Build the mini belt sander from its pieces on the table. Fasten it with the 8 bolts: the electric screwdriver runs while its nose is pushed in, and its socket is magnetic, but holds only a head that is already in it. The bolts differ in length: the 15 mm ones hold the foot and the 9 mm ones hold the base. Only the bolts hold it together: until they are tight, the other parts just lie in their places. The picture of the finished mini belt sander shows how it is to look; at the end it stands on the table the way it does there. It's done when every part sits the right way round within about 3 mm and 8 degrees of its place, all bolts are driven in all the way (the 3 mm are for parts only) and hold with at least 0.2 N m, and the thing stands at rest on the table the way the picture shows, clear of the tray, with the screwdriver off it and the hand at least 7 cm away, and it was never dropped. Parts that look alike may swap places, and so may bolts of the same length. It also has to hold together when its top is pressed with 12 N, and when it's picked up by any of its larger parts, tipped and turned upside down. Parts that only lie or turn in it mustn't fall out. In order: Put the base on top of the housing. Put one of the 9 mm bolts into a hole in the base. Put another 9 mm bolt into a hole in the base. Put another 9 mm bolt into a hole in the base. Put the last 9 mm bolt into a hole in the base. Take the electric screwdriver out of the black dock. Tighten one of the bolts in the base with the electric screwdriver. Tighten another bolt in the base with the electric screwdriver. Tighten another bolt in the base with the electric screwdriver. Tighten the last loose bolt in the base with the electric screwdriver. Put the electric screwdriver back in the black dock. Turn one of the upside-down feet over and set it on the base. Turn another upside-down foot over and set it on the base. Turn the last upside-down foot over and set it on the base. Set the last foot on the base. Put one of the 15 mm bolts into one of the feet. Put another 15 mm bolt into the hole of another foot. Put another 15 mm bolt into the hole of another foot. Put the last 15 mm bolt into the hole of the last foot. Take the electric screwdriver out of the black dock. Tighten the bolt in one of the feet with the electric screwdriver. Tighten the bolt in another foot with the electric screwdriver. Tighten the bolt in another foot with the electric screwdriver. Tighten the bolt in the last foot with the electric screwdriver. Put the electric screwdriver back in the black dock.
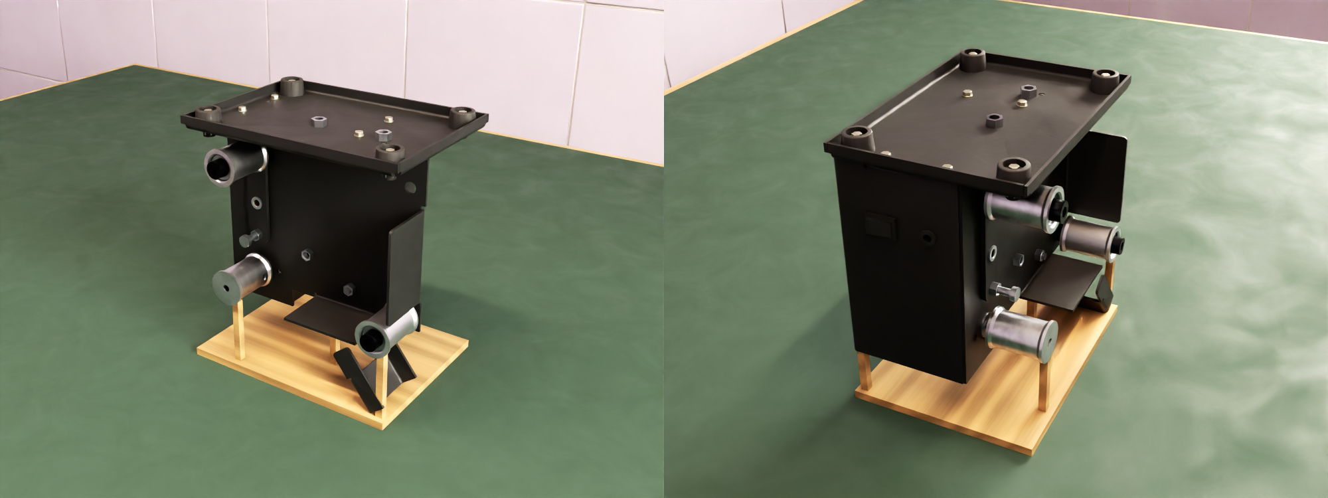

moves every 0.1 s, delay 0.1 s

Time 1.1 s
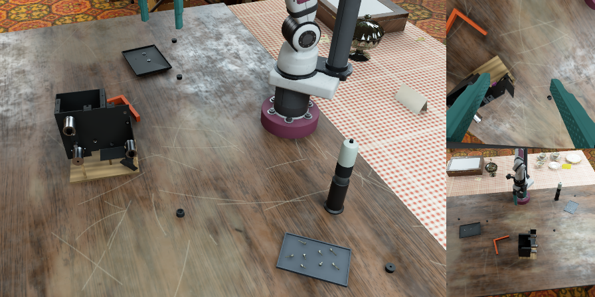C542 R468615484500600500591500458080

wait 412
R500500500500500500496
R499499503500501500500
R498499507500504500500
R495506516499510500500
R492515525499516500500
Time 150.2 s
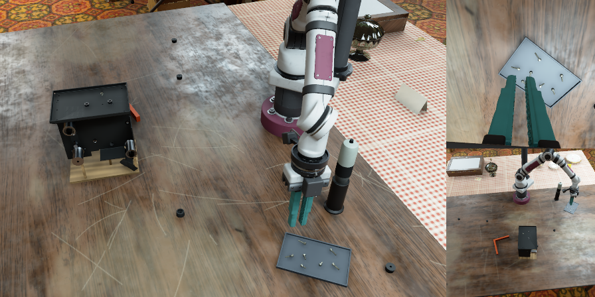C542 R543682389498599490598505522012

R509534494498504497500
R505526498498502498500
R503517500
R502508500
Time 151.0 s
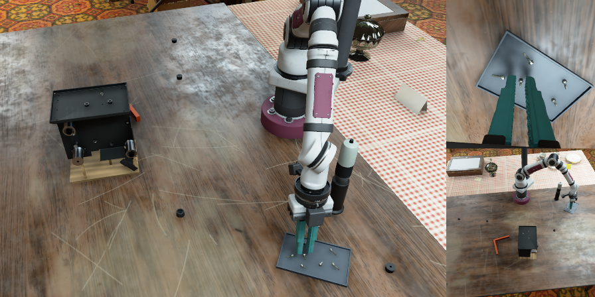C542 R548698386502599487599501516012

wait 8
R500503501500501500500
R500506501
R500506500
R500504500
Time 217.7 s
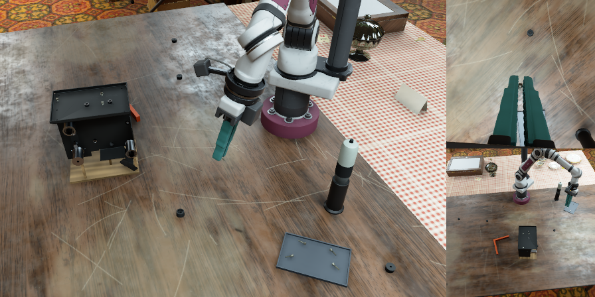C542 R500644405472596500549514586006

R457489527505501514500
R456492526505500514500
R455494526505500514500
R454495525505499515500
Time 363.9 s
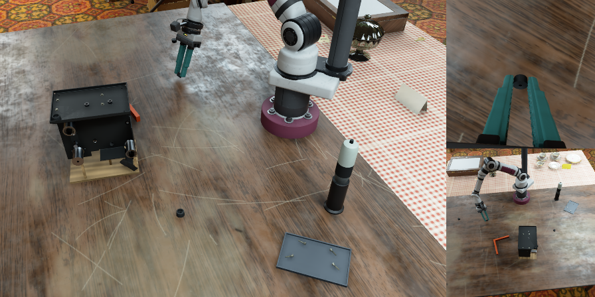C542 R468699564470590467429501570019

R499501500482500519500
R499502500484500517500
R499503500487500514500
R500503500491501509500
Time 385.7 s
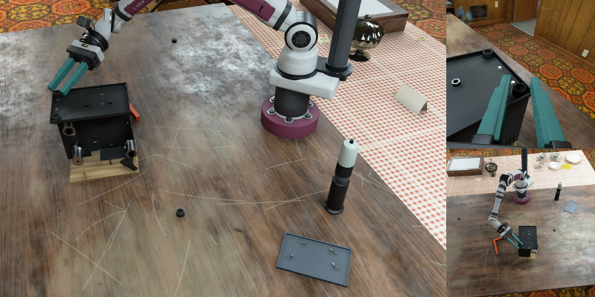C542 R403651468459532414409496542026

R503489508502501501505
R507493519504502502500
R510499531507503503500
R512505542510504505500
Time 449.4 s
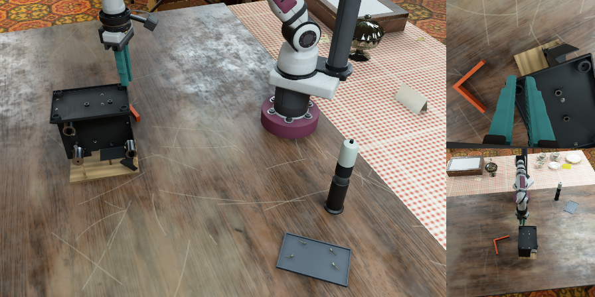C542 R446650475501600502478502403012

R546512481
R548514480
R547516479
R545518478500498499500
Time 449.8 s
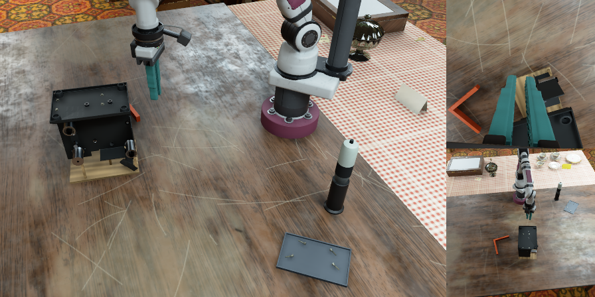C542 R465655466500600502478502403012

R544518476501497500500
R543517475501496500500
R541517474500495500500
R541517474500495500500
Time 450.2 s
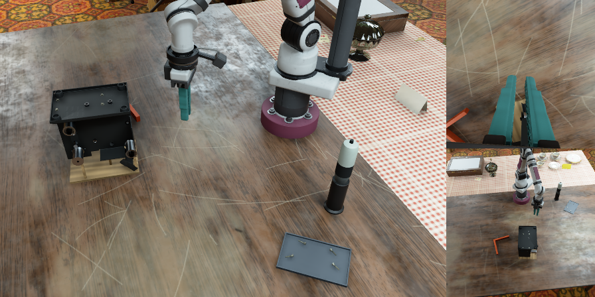C542 R483663456499600504483504402012

R541516472500495501500
R540516470500495501500
R539517469500495501500
R540519467500494501500
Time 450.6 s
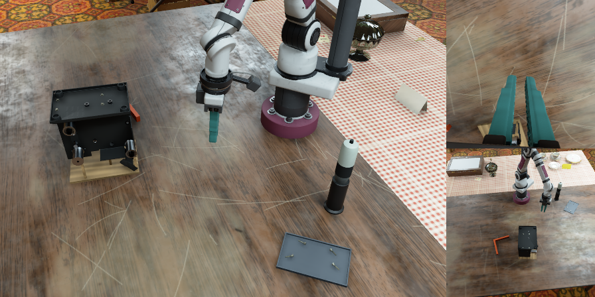C542 R500670444496600505490505401012

R538520464499494501500
R535518462499494501500
R532517461499494501500
R530517461498494501500
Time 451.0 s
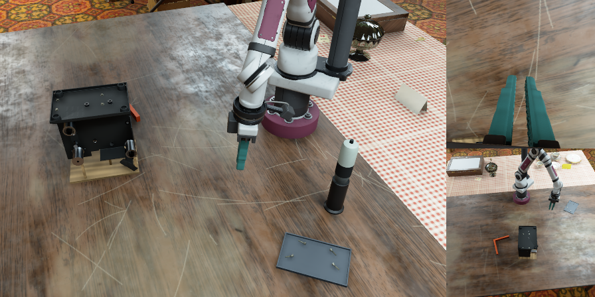C542 R515677428492599506498506400012

R528516459498494501500
R528515457498494501500
R528515455497494501500
R528515453497494501500
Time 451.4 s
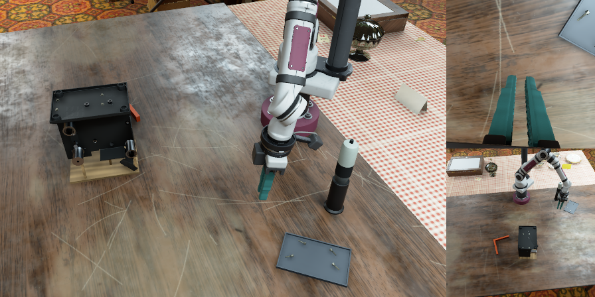C542 R527684411488599504506505400012

R527515453497495501500
R525516455497495501500
R521517461497496500500
R517519469497497500500
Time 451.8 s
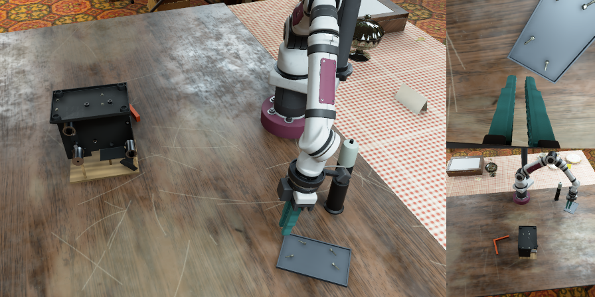C542 R538691392486599501514503401012

R512518479498498500500
R506516490
R501511496
hold
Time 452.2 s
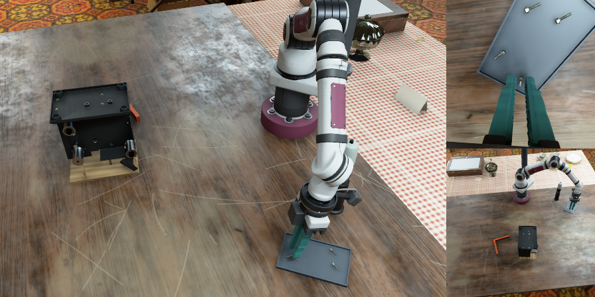C542 R542698385485599500516502401012

R500501499
hold
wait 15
R500502500
R501505500500502500500
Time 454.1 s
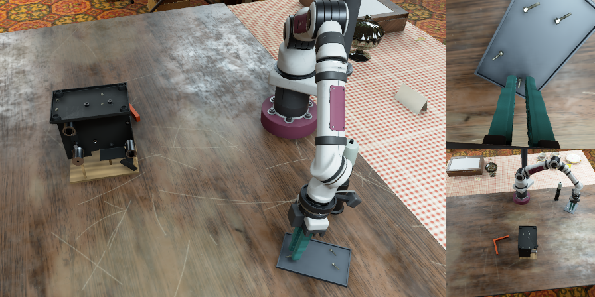C542 R542698384486599499516501401012

R502506500
R502505500
R501504500
R500503501
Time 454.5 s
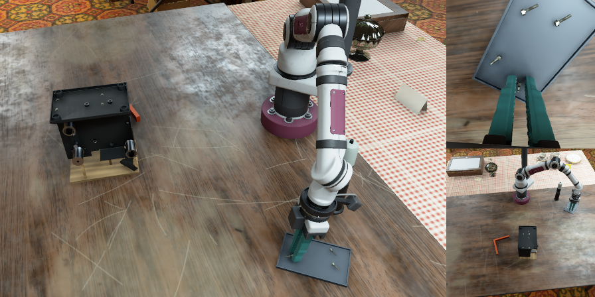C542 R542700384486599499514501401012

R500502501
hold
R500501500500500500488
hold
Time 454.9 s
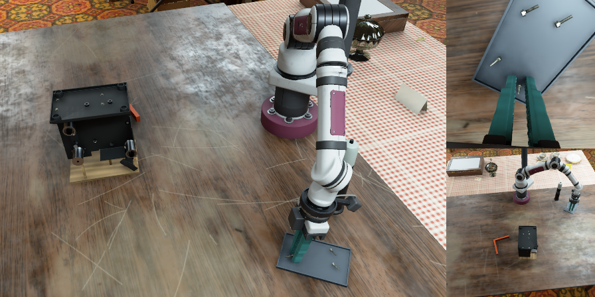C542 R542701384486599499514501401012

hold
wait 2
R500500501
R500498501
R500494500
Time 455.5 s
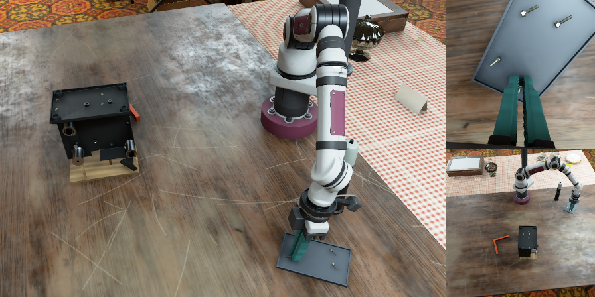C542 R542701385486599499514501401006

R500491500
R501492500
hold
R500499500
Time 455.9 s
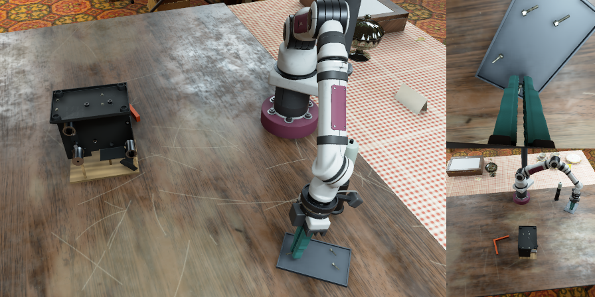C542 R543698385486599499514501401006

hold
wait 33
R499497500
R498490500500499500500
R495482501500497501500
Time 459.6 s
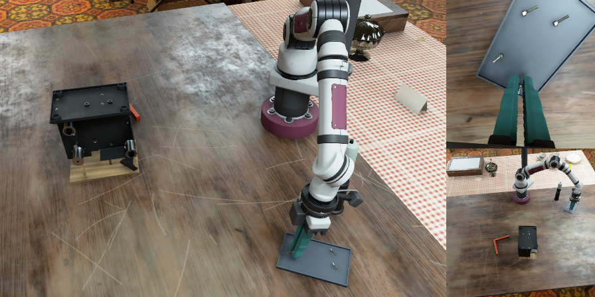C542 R542697385486599499514501401006

R488473502501494503500
R482465503503492504500
R478457503503490505500
R476454504503489505500
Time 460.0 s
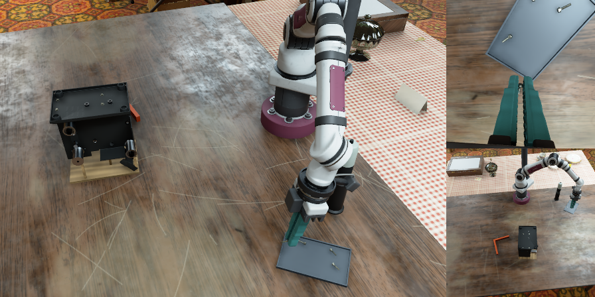C542 R538686385483599499522502402006

R474454507504488506500
R473456510505488506500
R472459512505488507500
R472461514506488507500
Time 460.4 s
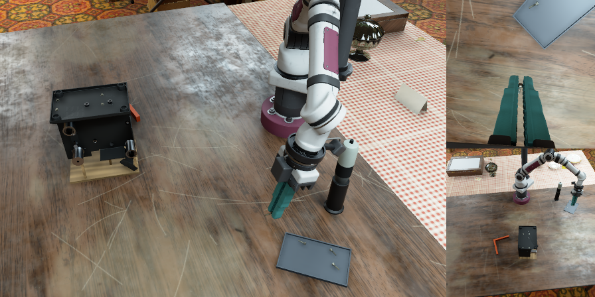C542 R527667388476597499538509408006

R469461517506488507500
R467462520507488507500
R466464521508488508500
R464468522509487509500
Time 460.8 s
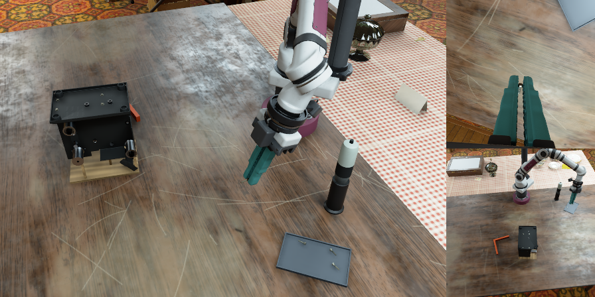C542 R514650395468595501553519417006

R462473525510486509500
R460478526512485509500
R458482526514484509500
R456486526515483509500
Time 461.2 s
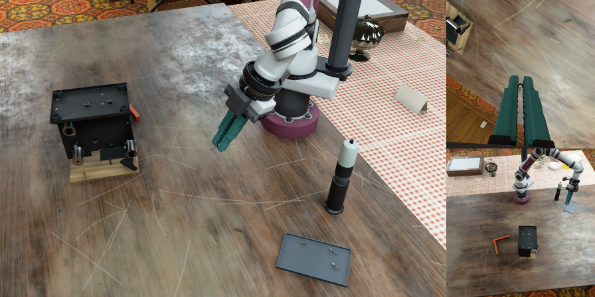C542 R499638405456590506565536434006

R454491527516483509500
R453495526518483509500
R454497526519482509500
R455497527521482508500
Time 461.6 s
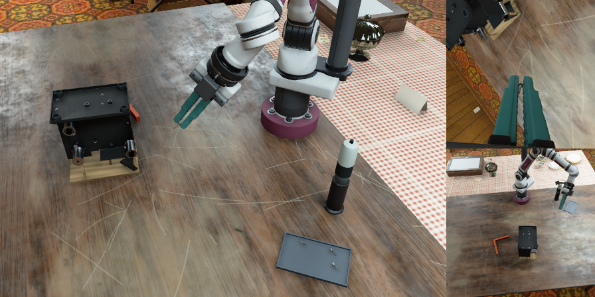C542 R480634417444582513573556462006

R455497527522483507500
R454498527523483507500
R454498527524483506500
R455499526525484505500
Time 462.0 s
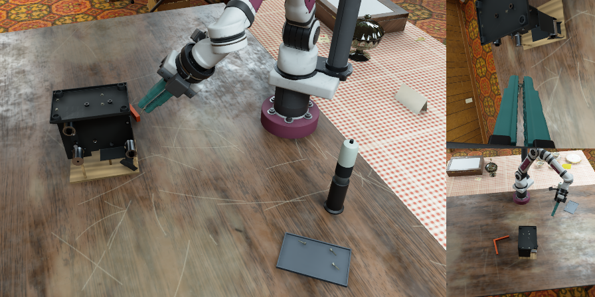C542 R461633428433571521573569501006

R456499526526485505500
R457499527526486504500
R458500528527486503500
R458501529528487502500
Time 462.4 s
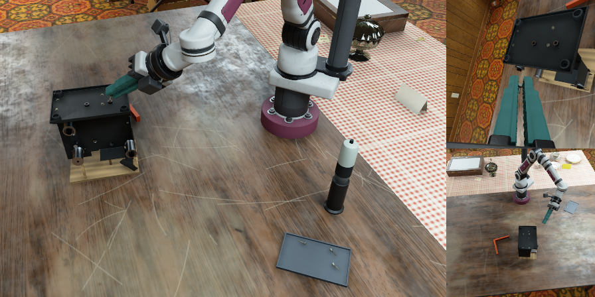C542 R442633440424558529565564542006

R456503529528488501500
R455505529528489500500
R456507529529489500500
R458509528528490500500
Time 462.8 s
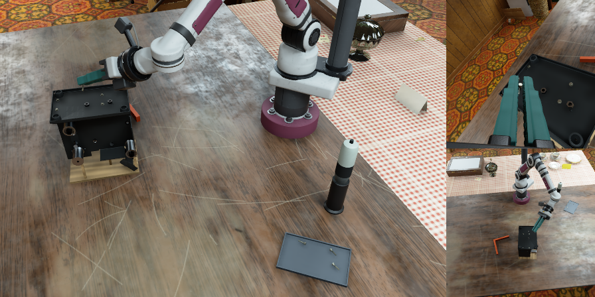C542 R424634453418545536555540574006

R460511528527491499500
R465513526524493498500
R473516520519495499500
R482518513513496499500
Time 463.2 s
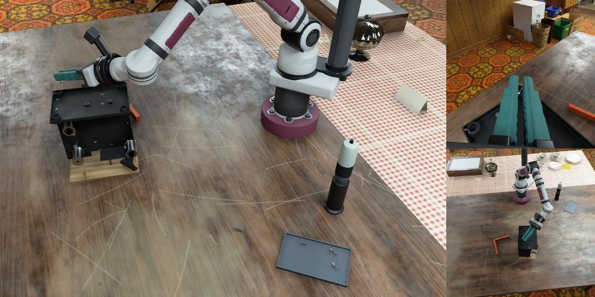C542 R407639465415532541545506589006

R491516506
R497512502502499500500
R500506501
hold
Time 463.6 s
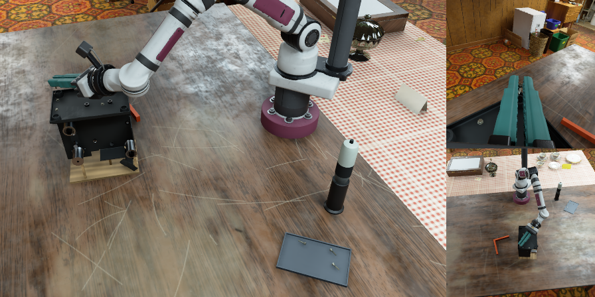C542 R402645469414528542542495591006

R500501500
hold
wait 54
R501501500
R501503501
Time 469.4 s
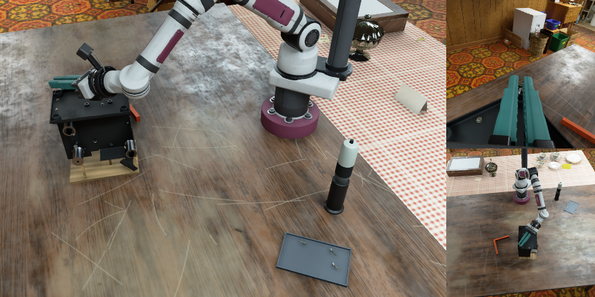C542 R402646469414528542542495591006

R501504501
R501505500
R501504500
hold
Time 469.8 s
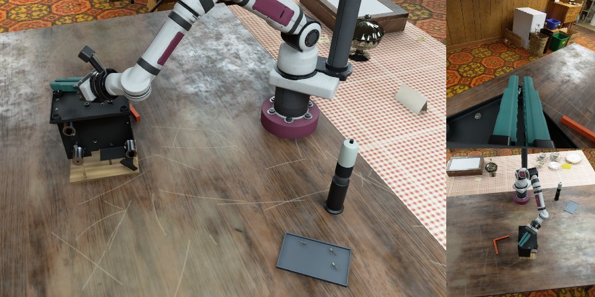C542 R403648469414528542542495591006

R500502501
R500502501
R500502500
R500502500
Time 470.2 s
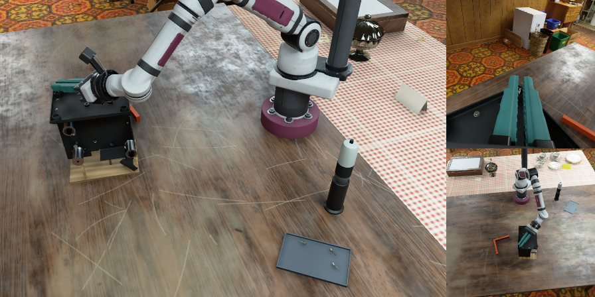C542 R403648469414528542542495591006

R499502500
hold
hold
hold
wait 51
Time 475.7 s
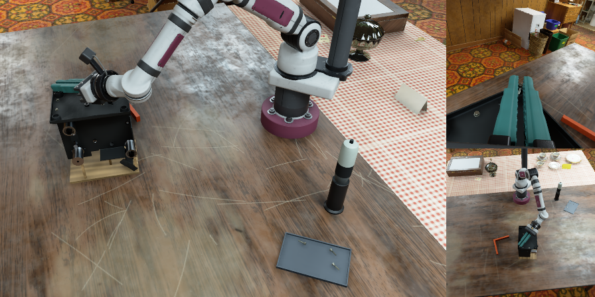C542 R403648469414528542542495590006

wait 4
R499501499
R499499499
hold
R500498500
R500499500
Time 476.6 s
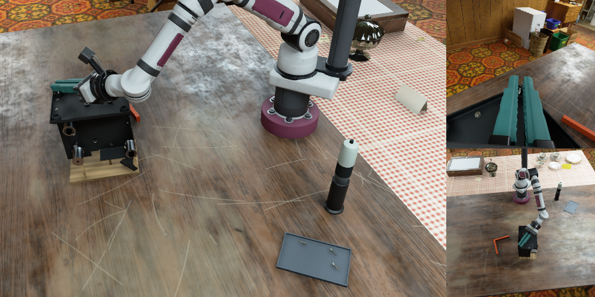C542 R403648469414528542542495591006

R500501500
R500503500
R501503500
hold
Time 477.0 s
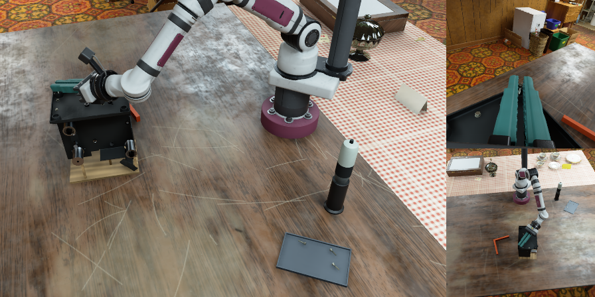C542 R403649469414528542542495591006

hold
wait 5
R499501500
R499502500
R499503499
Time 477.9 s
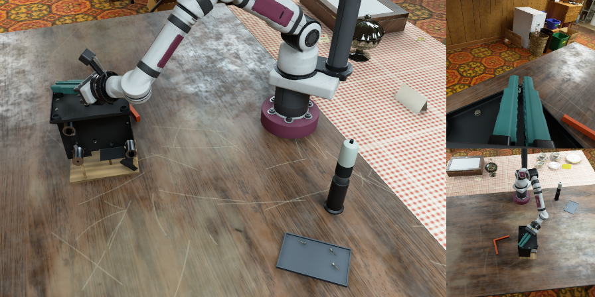C542 R403649469414528542542495591006

hold
R500502500
R500502500
hold
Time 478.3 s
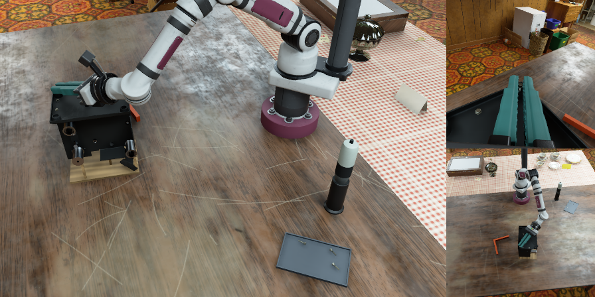C542 R402650469414528542542495591006

hold
hold
hold
hold
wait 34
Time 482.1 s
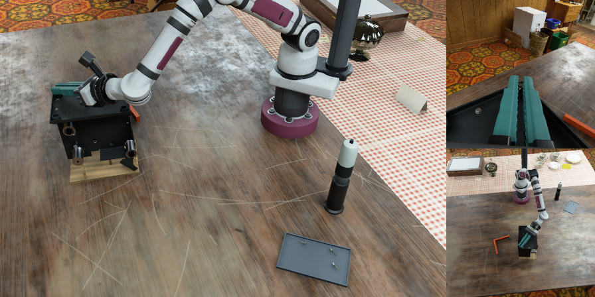C542 R402650469414528542542495591006

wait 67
R500500501
hold
R500500500500500500514
R500500500500500500506
hold
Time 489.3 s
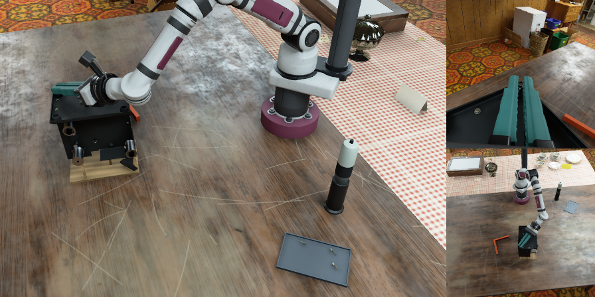C542 R402650469414528542542495591006

hold
hold
hold
hold
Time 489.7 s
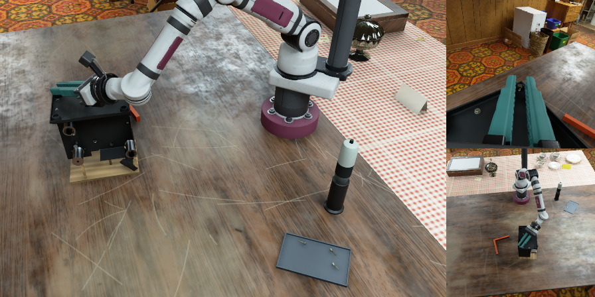C542 R402650469414528542542495591012

R501493499
R502485498499500499500
R511481492497501498500
R522481485494501497500
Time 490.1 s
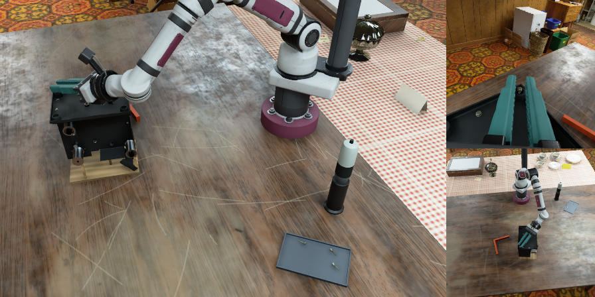C542 R403647469414529542542495591012

R532483479491502495500
R539486475490502493500
R543490472489502493500
R545493471489502492500
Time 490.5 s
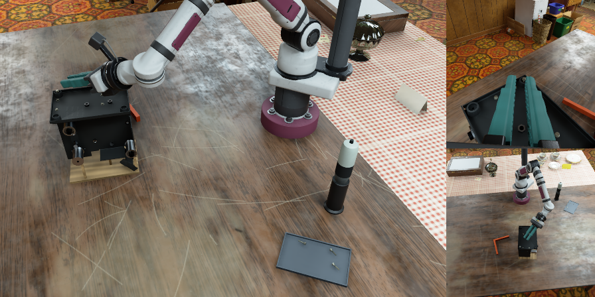C542 R415640460417539539544503590012

R546496472489502491500
R546497473489502491500
R546499473489502491500
R546502471489502490500
